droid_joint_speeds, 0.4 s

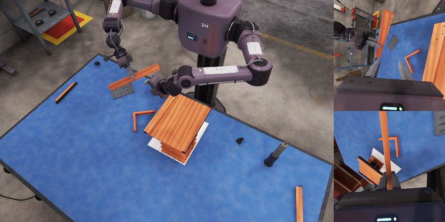R joints 106 81 -102 118 -61 24 4, 447 -231 264, 17 56 -81, -73 -48 -49, 11. L joints 101 32 -97 92 -42 38 -13, 499 -66 326, -17 -75 -64, -5 65 -76, 53. Torso joints 733. Base. Camera 1051 431 1186, -46 -33 -83, -55 84 -4

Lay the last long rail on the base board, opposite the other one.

[0.38, -0.53, -0.35, -0.06, 0.29, 0.38, -0.61, 1.00, 0.03, 0.00, 0.02, 0.00, -0.02, 0.02, 0.02, 0.52, -0.018, 0.000, 0.000, 0.000]
